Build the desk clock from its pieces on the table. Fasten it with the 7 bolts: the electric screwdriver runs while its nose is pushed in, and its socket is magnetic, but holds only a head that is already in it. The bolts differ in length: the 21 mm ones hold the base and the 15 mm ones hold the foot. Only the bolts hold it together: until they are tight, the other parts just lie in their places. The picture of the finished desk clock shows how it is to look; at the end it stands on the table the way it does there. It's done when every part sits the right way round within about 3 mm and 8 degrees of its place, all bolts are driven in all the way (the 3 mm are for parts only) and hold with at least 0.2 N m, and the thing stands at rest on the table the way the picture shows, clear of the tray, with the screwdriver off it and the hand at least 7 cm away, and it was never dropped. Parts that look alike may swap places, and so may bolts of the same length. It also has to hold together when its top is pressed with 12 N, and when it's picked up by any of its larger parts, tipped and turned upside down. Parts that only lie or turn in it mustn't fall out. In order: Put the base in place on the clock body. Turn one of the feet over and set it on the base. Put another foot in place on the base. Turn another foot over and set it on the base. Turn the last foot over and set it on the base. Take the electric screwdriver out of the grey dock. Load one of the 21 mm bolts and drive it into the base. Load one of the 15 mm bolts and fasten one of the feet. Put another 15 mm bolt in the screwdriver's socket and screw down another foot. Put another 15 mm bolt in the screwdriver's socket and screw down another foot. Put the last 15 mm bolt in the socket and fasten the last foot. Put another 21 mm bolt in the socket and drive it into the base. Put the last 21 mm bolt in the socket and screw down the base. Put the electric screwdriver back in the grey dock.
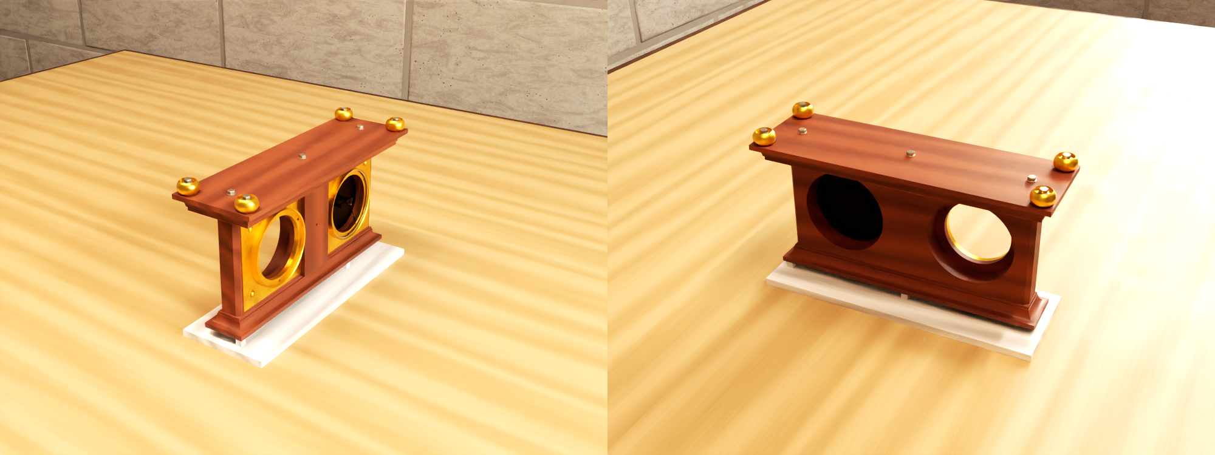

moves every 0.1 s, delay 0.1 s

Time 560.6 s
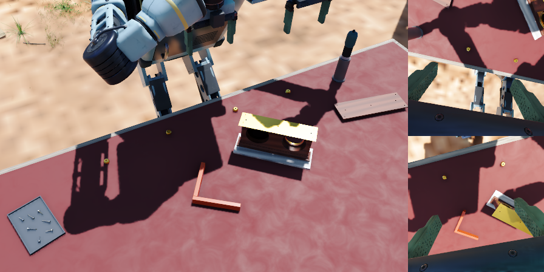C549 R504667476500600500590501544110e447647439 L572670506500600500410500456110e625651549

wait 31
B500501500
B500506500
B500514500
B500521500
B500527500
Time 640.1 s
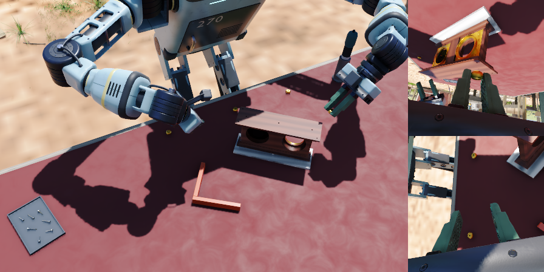C549 R492712456528574561565533431043e411668461 L587704450437571468544499410017e639669542

R474522501497473488500 L499501500
R475523502498473488500
R476523503499474488500e499506501
R479523505500477489500
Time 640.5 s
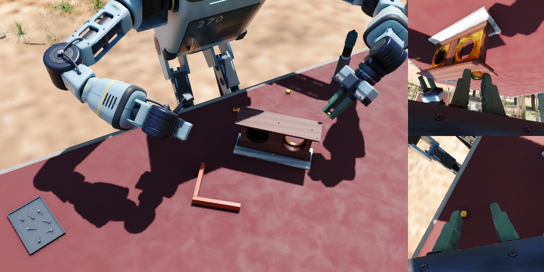C549 R481722456515573567592515463043e409673463 L586704450437571468545499411017e639669542

R483521508501481490500
R489520511501487493500
R495517512500492496500 L500500500
R499512510
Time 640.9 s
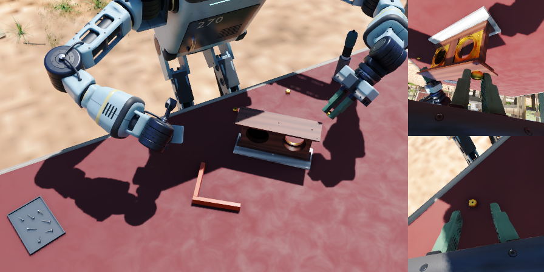C549 R473732459506570571600501491043e408676464 L586704450437571468545499410017e639669542

R500507507
R500504503
R500501501
hold
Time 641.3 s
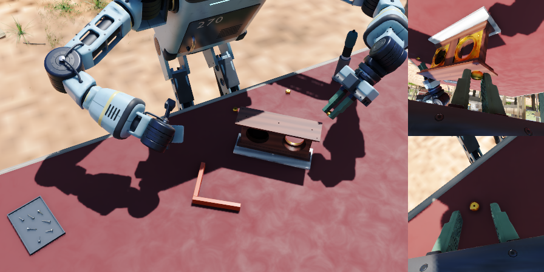C549 R473736463504571571600500494043e408677464 L586704450437571468545499410017e639669542

hold
R500500500
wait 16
L498500499
L496501498
L495501497
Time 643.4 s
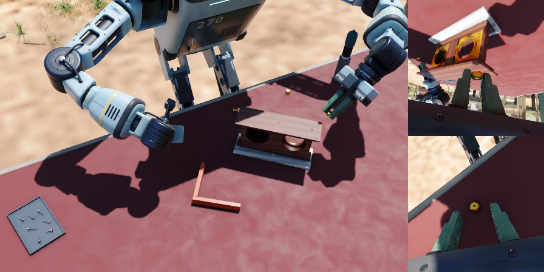C549 R473736463505571571600500494043e408677464 L586704450437571468544499410017e639669542

L495502497
L495501497
L496501498
L496501498
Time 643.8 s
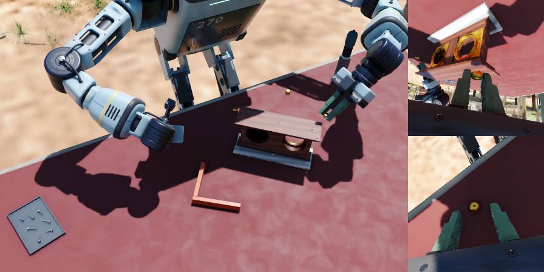C549 R473736463505571571600500494043e408677464 L583705449437571468544499410017e638670540

L495502497
L495502497
L495502498
L495503498
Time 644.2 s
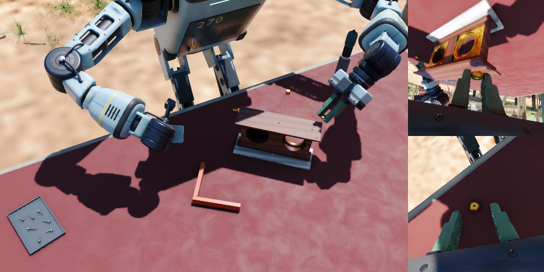C549 R473736463505571571600500494043e408677464 L581706447437571468544499410017e637670539

L496504498
L498504499
L499504500
L499505500
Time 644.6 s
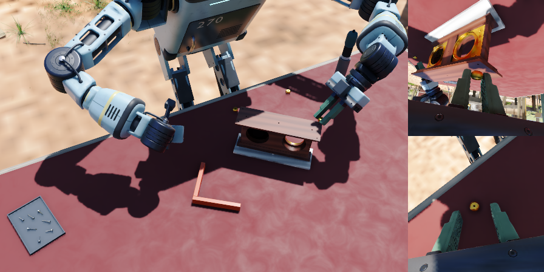C549 R473736463505571571600500494043e408677464 L580707447437571468545499410017e636671538

L499505500
L500504500
L500503500
L500503500
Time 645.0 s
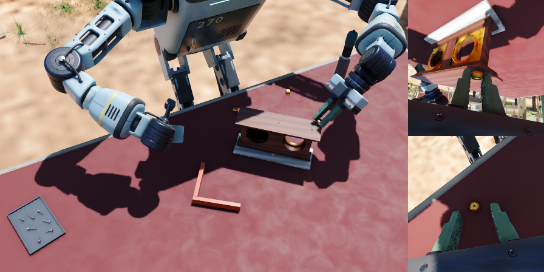C549 R473736463505571571600500494043e408677464 L579709447437571468544499410017e636672538

L500503500
L500500500
hold
hold
hold
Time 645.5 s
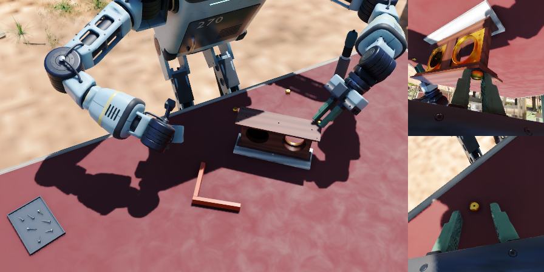C549 R473736463505571571600500494043e408677464 L580710447437571468544499410017e636672538

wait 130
R500501502
R500502505
R500502506
R499502505
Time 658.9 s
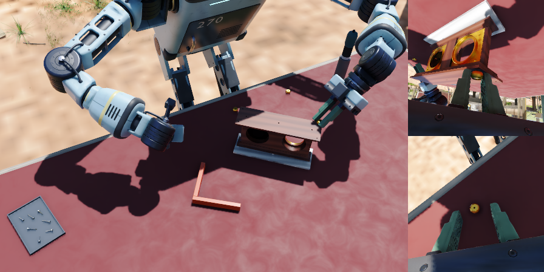C549 R473736464505571571600500494043e407677465 L580710447437571468544499410017e636672538

R499502505
R500502505
R500502505
R500503505
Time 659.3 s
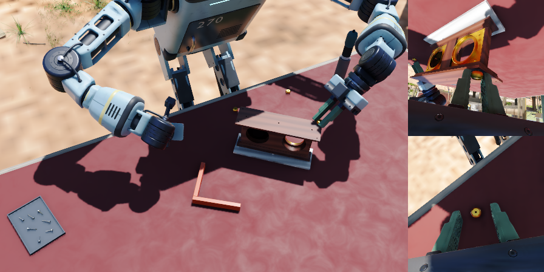C549 R473737466505571571600500494043e407677465 L580710447437571468544499410017e636672538

R500503504
R500503504
R499504505
R499504505
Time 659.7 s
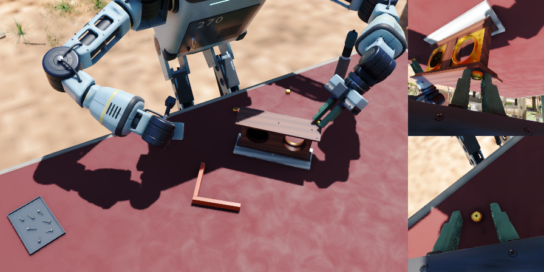C549 R473738468504571571600500494043e406677466 L580710447437571468544499410017e636672538

R500505503
R500505501
R500504500
R500503500
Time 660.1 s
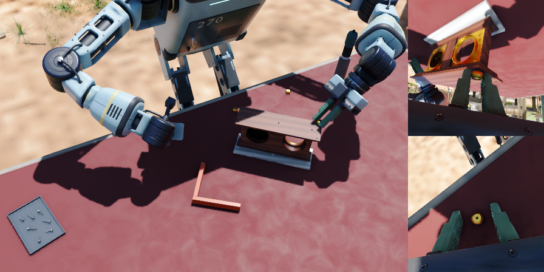C549 R472740469505571571600500494043e406678466 L580710447437571468544499410017e636672538

R500503500
R500503500
R500502500
R500500500
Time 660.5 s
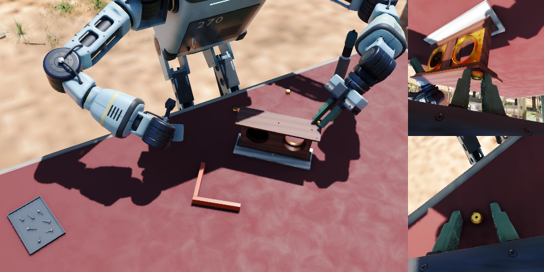C549 R472741469505571571600500494044e406679466 L580710447437571468544499410017e636672538

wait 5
R500500500500500500460
R500500500500500500460
R500500500500500500460
R500500500500500500473
hold
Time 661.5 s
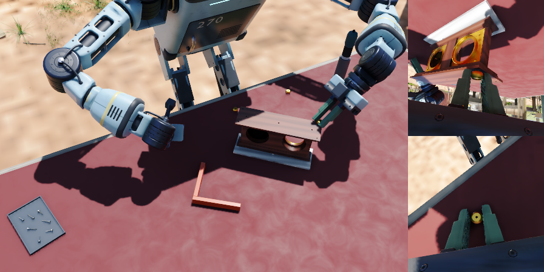C549 R472741469505571571600500494017e406679466 L580710447437571468544499410017e636672538

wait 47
L500500500500500500515
L500500500500500500514
hold
hold
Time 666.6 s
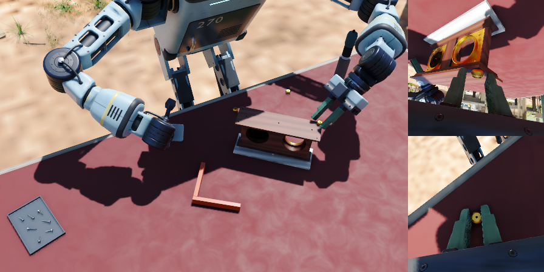C549 R472741469504571571600500494016e406679466 L580710447437571468544499410031e636672538

R500499500 L501499500
R500494500 L503494501
R501487500 L505488503500501499500
R503478498499502500500 L508482506499503497500
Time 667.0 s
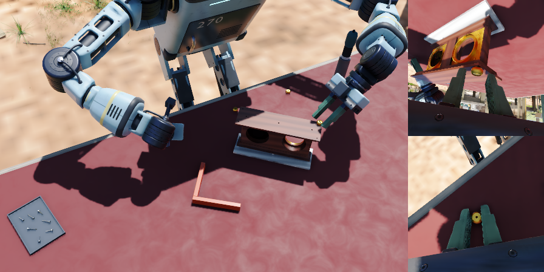C549 R473740469505571571600500494016e406678466 L580708447437571468544499410031e636672538

R507471495498506501500 L510481509497508493500
R514467491497512501500 L507488513495517485500
R521466487496516502500 L503495515494525479513
R526468482495520502500 L500500515495530478500
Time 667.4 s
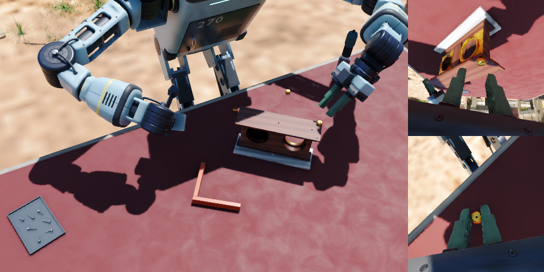C549 R477727466512574567598501481016e404674467 L584702452444579475526488404031e637666539

R529471480496522501500 L500504516497531480500e490484487
R530472480497523500500 L499506516498532481500
R531473480498523499500 L499506516499534482500
R532475480499523498500 L498507517502534484500
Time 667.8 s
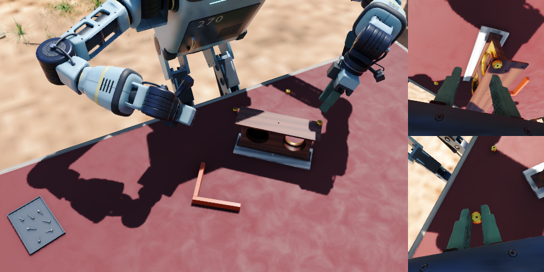C549 R490714458531577555586501450016e405670466 L583703459464593493473483405044e634660534

R533476480500523498500 L498506517504534486500
R533477481502524497500 L497506517505535488500e485491485
R534480483503523496500 L497507517507535490500
R534486486503520495500e507496494 L496507518509535491500
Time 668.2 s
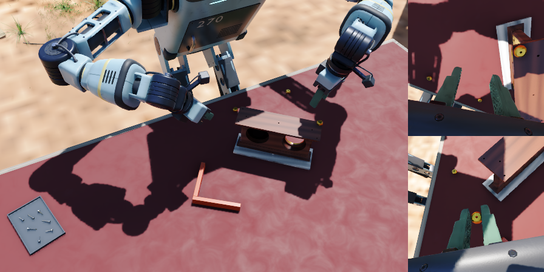C549 R505703450551575541563500423016e408668463 L582706466485598513427498432044e628657528

R531494490503517496500 L496508518511534493500e483498485
R525503497502511497500 L495508518513534495500e481491486
R519509502501506498500e507505496 L495507518514533496500e479482486
R512510503 L494510520516532497500e477480487
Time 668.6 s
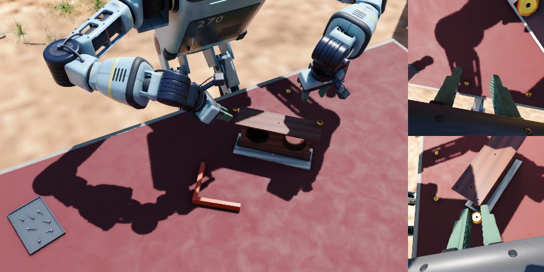C549 R517702447563571532546500411016e412667460 L580709474507594532403514479044e620654521

R506507503e503505498 L494511522518530499500e475482487
L493508521518529501500e474482487
R500504502e500505500 L492513524520527502500e475493488
L491511525519525503500e476494489
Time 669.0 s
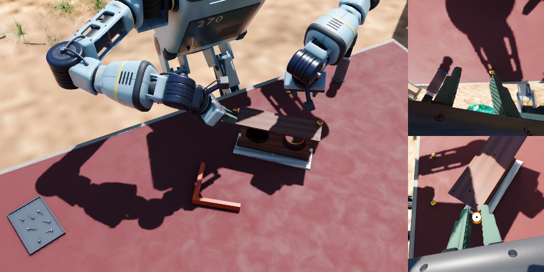C549 R520704447564571531544500410016e414669460 L577714484527583549405513529044e610647515

R499503501 L489519530518521502500
L486519534512514502500
L486525538507507501500e500513497
Re500496500 L490528537503502501500
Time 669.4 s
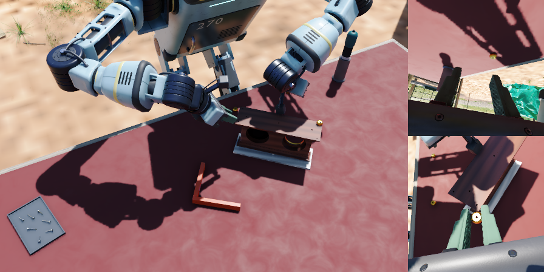C549 R520704447563571531544500410016e413670459 L572722498539572558416501555044e603648512

L494526531
L499522524
L503518518
L504512511
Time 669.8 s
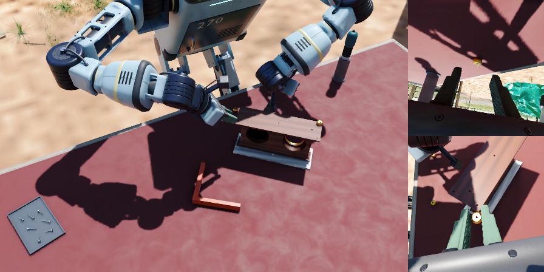C549 R520704448563571532544500410016e413669459 L570733510539571559417499556044e605654512

L504507506
L502503503
hold
hold
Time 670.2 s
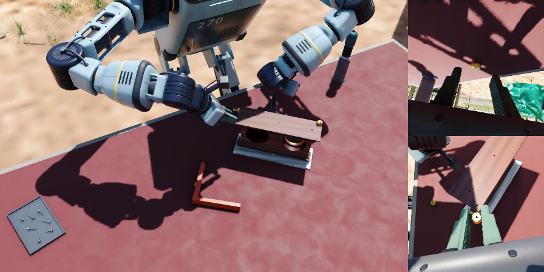C549 R520704448563571531544500410016e413669459 L571736513538571559417499555044e607655513

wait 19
R502500500
R504501501
R505501502
R505502503
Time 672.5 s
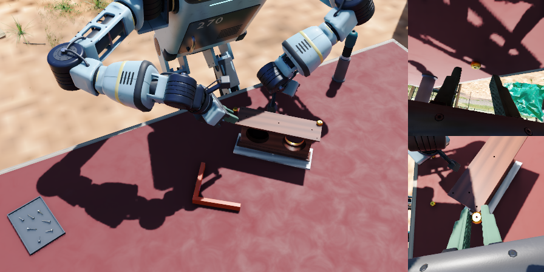C549 R521705448563571531544500410016e414669459 L571736513538571559417499555044e607656513

R505502503
R505501503
R505501502
R505501502
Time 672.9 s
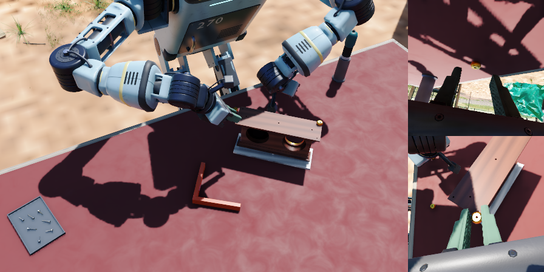C549 R523705449563571532544500410016e416670458 L571736513538571559417499555044e607656513

R505502502
R505502503
R505502502
R504503502
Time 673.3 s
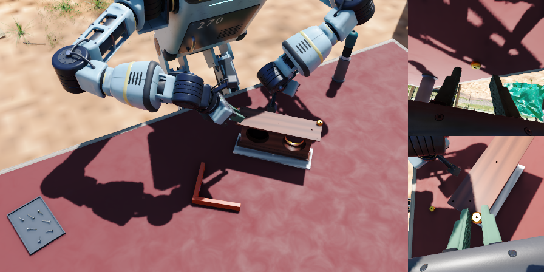C549 R525706450563571532544500410016e417670457 L571736513538571559417499555044e607656513

R503504501
R502505501
R501505500
R500505500
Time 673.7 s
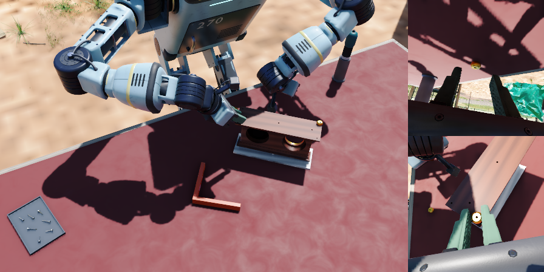C549 R526708451563571531544500410016e418671457 L571736513538571559417499555044e607656513

R500505500
R500504500
R500502500
R500500500
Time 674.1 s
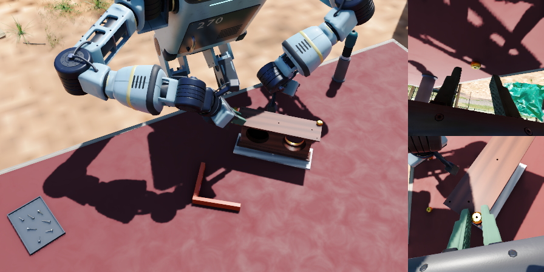C549 R526710451563571531544500410016e418672457 L571736513538571559417499555044e607655513

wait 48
L501500501
L502501502
L503503504
L503503504
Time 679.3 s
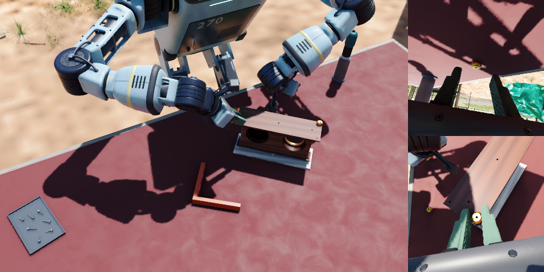C549 R526710451563571531544500410016e418672457 L572736514538571559417499555044e608656513

L503503504
L503503504
L502503504
L502503504
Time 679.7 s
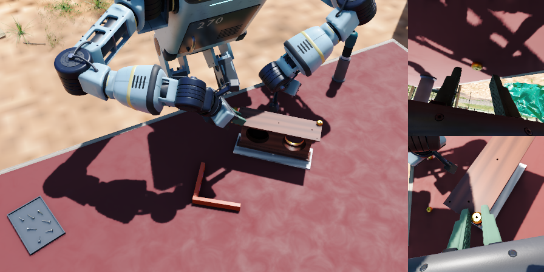C549 R526710451563571531544500410016e418672457 L573738515538571559417499555044e609656514

L503503504
L503503503
L502504502
L502505502
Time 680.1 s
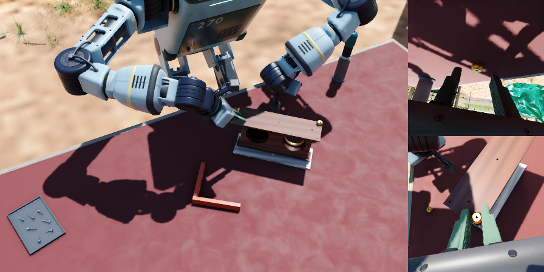C549 R526710451563571531544500410016e418672457 L574739517538571559417499555044e610657514

L501505501
L500503501
L500502500
L500503500
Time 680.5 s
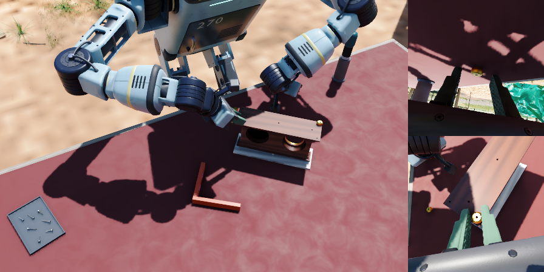C549 R526710451563571531544500410016e418672457 L575741517538571559417499555044e610658514

L500503500
L500502500
L500502500
L500500500
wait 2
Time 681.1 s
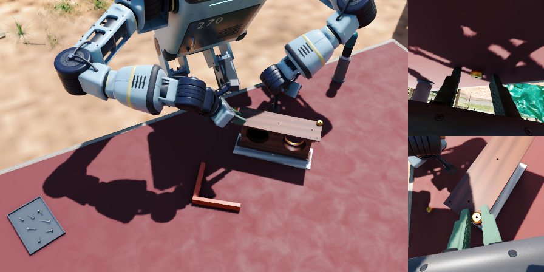C549 R526710451563571531544500410016e418672457 L575741517539571559417500555044e610659514

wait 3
L500500500500500500460
L500500500500500500460
L500500500500500500462
hold
